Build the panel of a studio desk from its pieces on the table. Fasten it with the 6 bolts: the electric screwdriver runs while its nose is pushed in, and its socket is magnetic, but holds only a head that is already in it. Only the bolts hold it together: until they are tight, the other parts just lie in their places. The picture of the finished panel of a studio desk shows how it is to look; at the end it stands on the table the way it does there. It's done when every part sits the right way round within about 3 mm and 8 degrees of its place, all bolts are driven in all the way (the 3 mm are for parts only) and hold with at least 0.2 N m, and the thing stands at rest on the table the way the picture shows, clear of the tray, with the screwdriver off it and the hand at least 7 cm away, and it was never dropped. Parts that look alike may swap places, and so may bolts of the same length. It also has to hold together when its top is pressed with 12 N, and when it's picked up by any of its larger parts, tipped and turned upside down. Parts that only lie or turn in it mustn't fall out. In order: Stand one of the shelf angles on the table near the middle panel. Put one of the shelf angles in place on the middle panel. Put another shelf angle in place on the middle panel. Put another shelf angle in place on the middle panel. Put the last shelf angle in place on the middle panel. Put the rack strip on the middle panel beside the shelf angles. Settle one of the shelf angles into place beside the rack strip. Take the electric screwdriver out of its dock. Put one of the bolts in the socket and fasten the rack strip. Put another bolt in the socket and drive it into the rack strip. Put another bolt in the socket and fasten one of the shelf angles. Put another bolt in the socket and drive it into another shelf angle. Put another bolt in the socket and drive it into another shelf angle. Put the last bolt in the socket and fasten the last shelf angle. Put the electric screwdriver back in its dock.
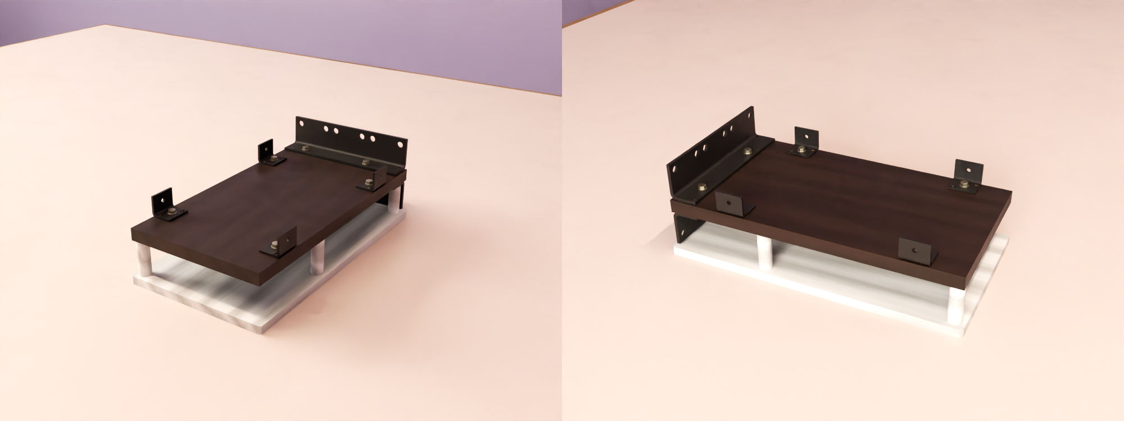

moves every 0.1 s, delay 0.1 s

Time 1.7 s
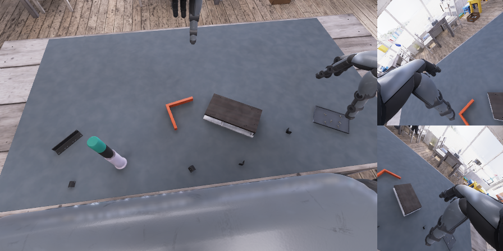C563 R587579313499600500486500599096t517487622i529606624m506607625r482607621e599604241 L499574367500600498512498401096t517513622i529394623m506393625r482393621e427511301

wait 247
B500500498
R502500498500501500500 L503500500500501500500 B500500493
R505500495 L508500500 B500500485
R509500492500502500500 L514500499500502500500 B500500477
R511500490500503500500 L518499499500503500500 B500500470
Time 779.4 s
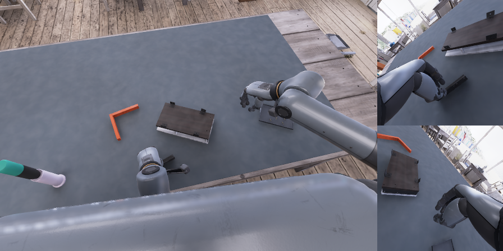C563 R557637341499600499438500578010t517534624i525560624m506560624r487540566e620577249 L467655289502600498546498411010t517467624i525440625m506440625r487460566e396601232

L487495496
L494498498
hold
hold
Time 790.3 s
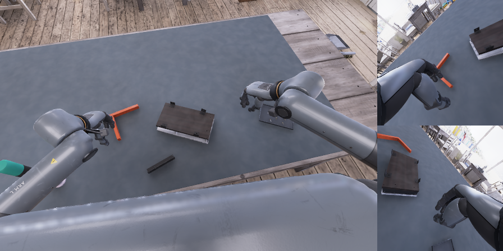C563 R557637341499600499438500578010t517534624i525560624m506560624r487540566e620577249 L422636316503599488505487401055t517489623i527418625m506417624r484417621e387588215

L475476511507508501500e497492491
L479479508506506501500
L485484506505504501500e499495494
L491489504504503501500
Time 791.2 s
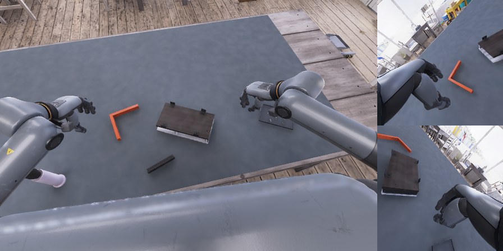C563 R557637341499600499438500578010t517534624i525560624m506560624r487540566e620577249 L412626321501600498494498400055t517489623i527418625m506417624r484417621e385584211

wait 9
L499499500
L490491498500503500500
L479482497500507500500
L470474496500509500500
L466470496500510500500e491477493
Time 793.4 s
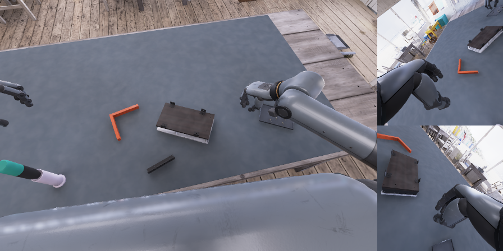C563 R557637341499600499438500578010t517534624i525560624m506560624r487540566e620577249 L376596309499600500449500414055t517489623i527418625m506417624r484417621e381570203

L489500456499518500500
L494505457498516500500
L497510467498512500500
L498512480498507500500
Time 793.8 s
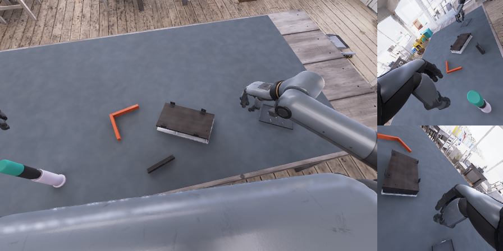C563 R557637341499600499438500578010t517534624i525560624m506560624r487540566e620577249 L372596292499600500429499430055t517489623i527418625m506417624r484417621e386573196

L499509491499503500500
L500504497499501500500
hold
hold
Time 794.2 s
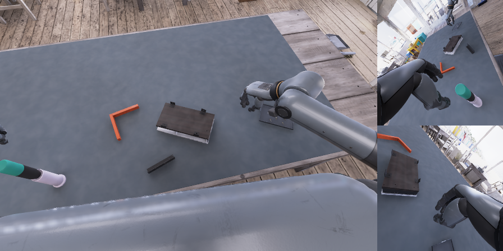C563 R557637341499600499438500578010t517534624i525560624m506560624r487540566e620577249 L372599288499600499426499433055t517489623i527418625m506417624r484417621e387573195

hold
hold
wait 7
R490496500
R475490500500501500500
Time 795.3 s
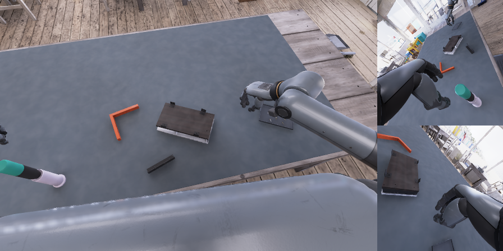C563 R555636341499600499438500578010t517534624i525560624m506560624r487540566e620578249 L372599288499600499426498433055t517489623i527418625m506417624r484417621e387573195

R463487501500502500500
R456486501500502500500
R452488497500502500500
R451492492500502500500
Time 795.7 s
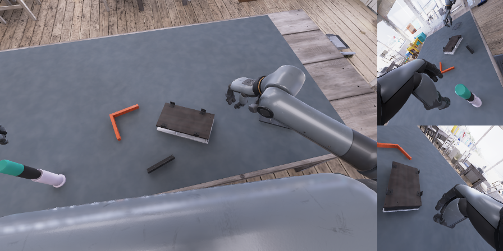C563 R537631341499600499440500580010t517534624i525560624m506560624r487540566e613587257 L372599288499600499426498433055t517489623i527418625m506417624r484417621e387573195

R453496486501502500500
R455500482501502500500
R457505478
R458509475500501501500
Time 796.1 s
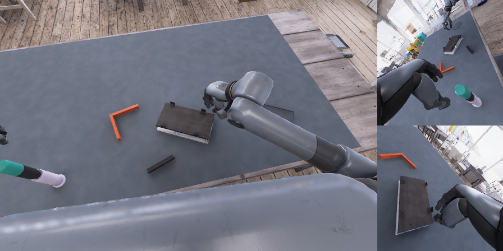C563 R517631333499600500443500582010t517534624i525560624m506560624r487540566e603598262 L372599288499600499426498433055t517489623i527418625m506417624r484417621e387573195

R461512472500502501500
R463515470
R465516468500501500500
R467516468500501500500
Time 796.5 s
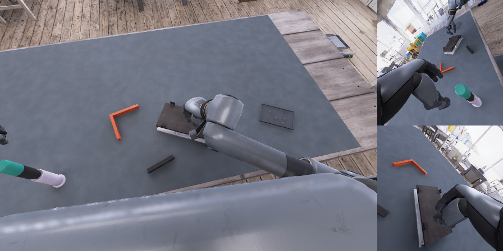C563 R500637321498600500445499583010t517534624i525560624m506560624r487540566e592607259 L372599288499600499426498433055t517489623i527418625m506417624r484417621e387573195

R468518468500501500500
R468519468500501500500
R469520469
R471521470500501501500e481509490
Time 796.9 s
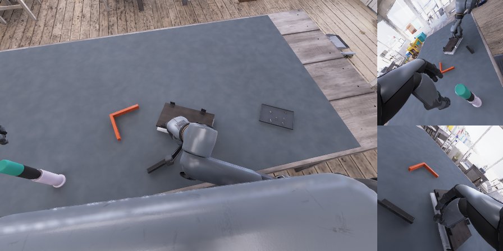C563 R486645307499600500446500584010t517534624i525560624m506560624r487540566e582613253 L372599288499600499426498433055t517489623i527418625m506417624r484417621e387573195

R480521479
R491521490
R498516497
hold
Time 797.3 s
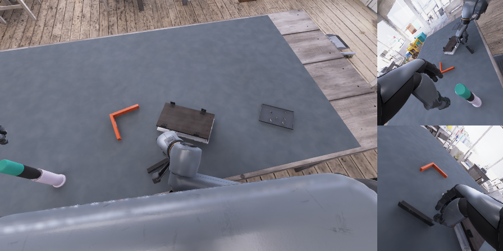C563 R480654301498600500447499585010t517534624i525560624m506560624r487540566e578615251 L372599288499600499426498433055t517489623i527418625m506417624r484417621e387573195

hold
hold
hold
hold
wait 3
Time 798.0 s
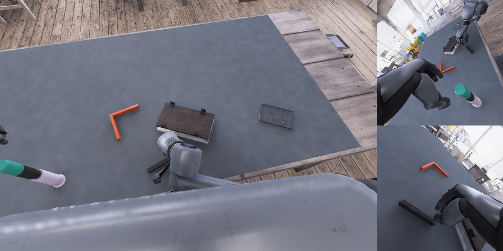C563 R480654301498600500447499585010t517534624i525560624m506560624r487540566e579615251 L372599288499600499426498433055t517489623i527418625m506417624r484417621e387573195

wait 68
R499500499
R495501493
R490502486
R487503481500500499500
R486505480
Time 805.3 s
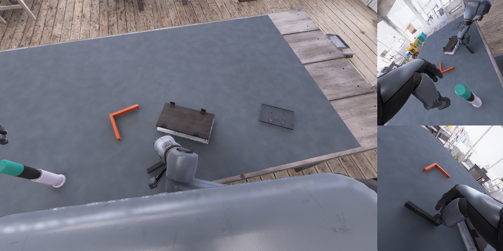C563 R476655296498600500447499585010t517534624i525560624m506560624r487540566e576616249 L372599288499600499426498433055t517489623i527418625m506417624r484417621e387573195

R488506486
R493507492
R497505496
hold
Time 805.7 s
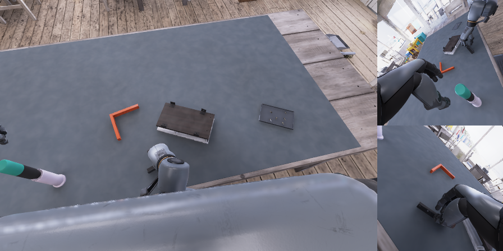C563 R473657291499600500447500585010t517534624i525560624m506560624r487540566e573617247 L372599288499600499426498433055t517489623i527418625m506417624r484417621e387573195

hold
R500500500
hold
R500502500
R500504500
R501505500
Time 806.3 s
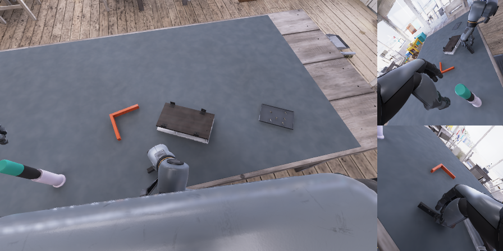C563 R473658291499600500447500585010t517534624i525560624m506560624r487540566e573617247 L372599288499600499426498433055t517489623i527418625m506417624r484417621e387573195

R501505500
R500505501
R500505501
R500505500
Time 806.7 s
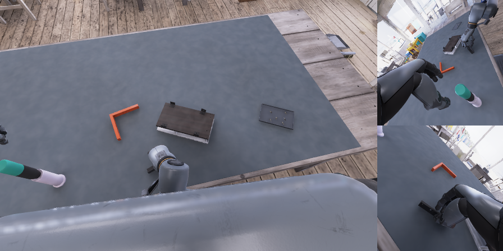C563 R473660291499600500447500585010t517534624i525560624m506560624r487540566e573617247 L372599288499600499426498433055t517489623i527418625m506417624r484417621e387573195

R501505500
R500505500
R500505500
R500505500
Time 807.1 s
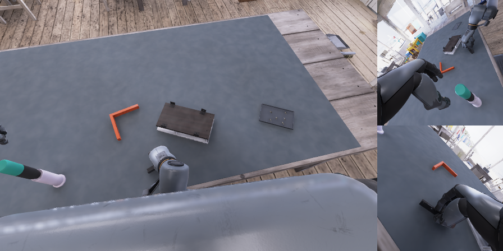C563 R473663292499600500447500585010t517534624i525560624m506560624r487540566e573617247 L372599288499600499426498433055t517489623i527418625m506417624r484417621e387573195

R501505500
R501504500
R501503500
R500502500e502500504
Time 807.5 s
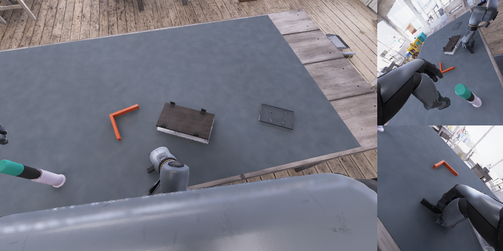C563 R473664291499600500447500585010t517534624i525560624m506560624r487540566e573616246 L372599288499600499426498433055t517489623i527418625m506417624r484417621e387573195

R500502500
R500502500
R501503500
R500500500
Ri500501501
hold
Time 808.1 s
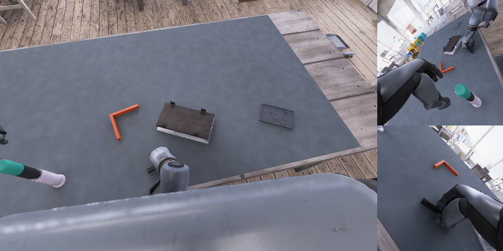C563 R473665292499600500447500585010t517534624i525560624m506560624r487540566e573616248 L372599288499600499426498433055t517489623i527418625m506417624r484417621e387573195

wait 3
Ri500502500
R501501499t500506500i499494500m500496501
hold
Rt500506500m500495500
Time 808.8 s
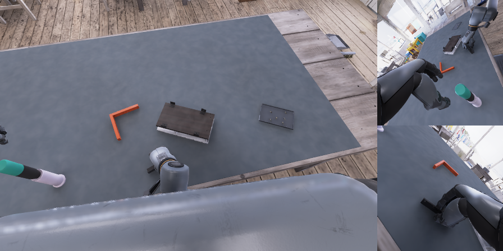C563 R473664291498600500447499585003t517537624i524557626m506557625r487540566e573616247 L372599288499600499426498433055t517489623i527418625m506417624r484417621e387573195

R501501500t500505500i500495499m500494500
Rt500504498i500495498m500497498
Rt501510496i499493497m500496497r500500497
Rt502516493i499491497m500494496
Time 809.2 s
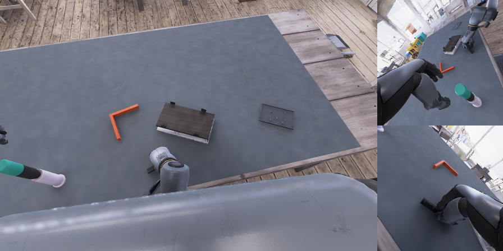C563 R473664291499600500447500585000t517539624i524554625m506555624r487540566e573616247 L372599288499600499426498433055t517489623i527418625m506417624r484417621e387573195

Ri499492497r500500497
Ri499491497r500500497
Rr500500497
Rr500500497
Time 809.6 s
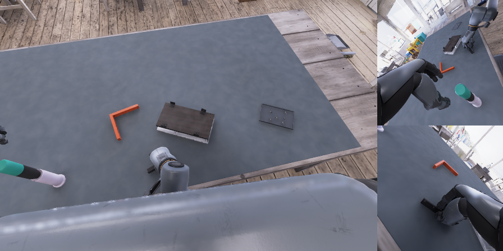C563 R473664291498600500447499585000t517540623i524554625m506554624r487540562e573616247 L372599288499600499426498433055t517489623i527418625m506417624r484417621e387573195

Rm500494497r500500497
hold
Rr500501498
Rr500501498
hold
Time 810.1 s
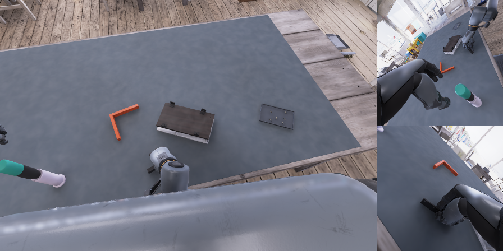C563 R473664291498600500447499585000t517540623i524554625m506554624r487541557e574616247 L372599288499600499426498433055t517489623i527418625m506417624r484417621e387573195

Rr500501499
R500500500
R500492500r500501499
R501481501500499500500
R505473510500497500500i499491496
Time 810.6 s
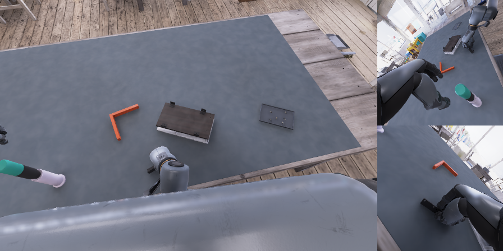C563 R473661292499600500446500584000t517540623i524554625m506554624r486543556e574616247 L372599288499600499426498433055t517489623i527418625m506417624r484417621e387573195

R511473522500495500500
R516475530500493500500
R519476534500491500500
R520476535500491500500e520488529
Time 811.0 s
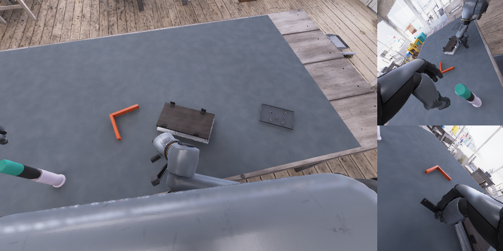C563 R479651301499600500439500580000t517540623i524554625m506554624r486543556e578615252 L372599288499600499426498433055t517489623i527418625m506417624r484417621e387573195

R521477534500491500500
R523478534500490500500
R525479534500489499500
R529480532500488499500
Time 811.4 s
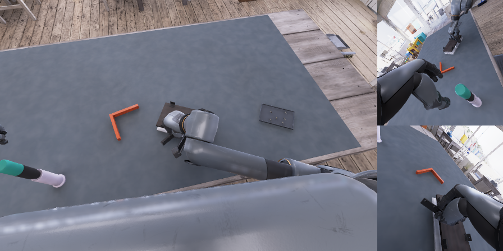C563 R490640318499600499427500568000t517540623i524554625m506554624r486543556e590606267 L372599288499600499426499433055t517489623i527418625m506417624r484417621e387573195

R533482530500487500500
R537487526500485500500
R539492521499484500500
R542500513499483500500
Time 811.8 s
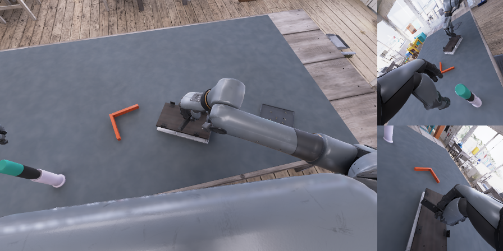C563 R506634330500600499413500550000t517540623i524554625m506554624r486543556e604592273 L372599288499600499426498433055t517489623i527418625m506417624r484417621e387573195

R544507505500482500500
R540514499500484500500
R533518497500487500500
R520520497499492500500
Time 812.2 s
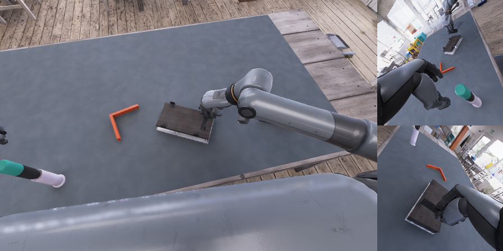C563 R523640330500600500404500528000t517540623i524554625m506554624r486543556e615578271 L372599288499600499426498433055t517489623i527418625m506417624r484417621e387573195

R507519498
R500513499
hold
hold
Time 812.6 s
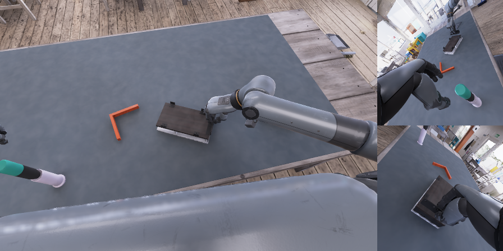C563 R525645330500600499403500525000t517540623i524554625m506554624r486543556e615579270 L372599288499600499426498433055t517489623i527418625m506417624r484417621e387573195

hold
R500500500
hold
hold
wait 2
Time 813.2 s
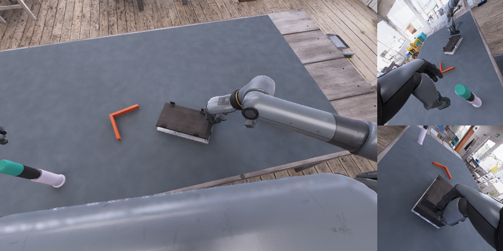C563 R525645330500600499403500525000t517540623i524554625m506554624r486543556e615579270 L372599288499600499426498433055t517489623i527418625m506417624r484417621e387573195

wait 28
Rt503514495
hold
hold
hold
hold
hold
hold
hold
R500503499501500503500
R499509498503500508500
R499513498504500510500
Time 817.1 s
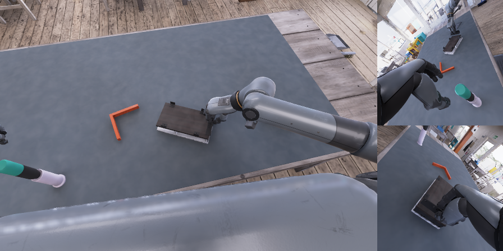C563 R525647330494600501403494525000t517540623i524554625m506554624r486543556e615579268 L372599288499600499426498433055t517489623i527418625m506417624r484417621e387573195

R500513498503501507500
R501510499501501504500
hold
Rm500495498
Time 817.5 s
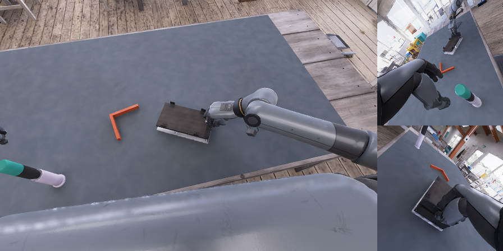C563 R524651329487599503404487526000t517540623i524554625m506554624r486543556e615580266 L372599288499600499426498433055t517489623i527418625m506417624r484417621e387573195

hold
hold
Rm500494497
R500500500
R500501500
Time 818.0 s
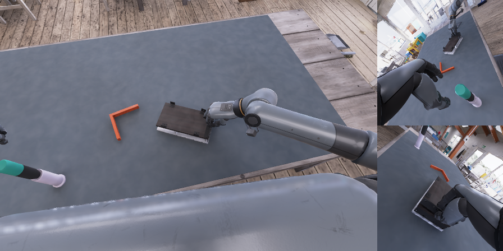C563 R524651329487599503404487526000t517540623i524554625m506555624r486543556e615580266 L372599288499600499426498433055t517489623i527418625m506417624r484417621e387573195

R500502500
R500503500
hold
R500502500
